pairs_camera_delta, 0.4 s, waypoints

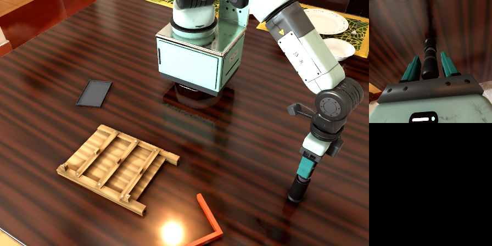R 321 108 828, 0 71 71, 66 -53 53, 52. Camera 813, 0 -70 -71

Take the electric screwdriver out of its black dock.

position x=+0 y=+0 z=+0 grip=-44
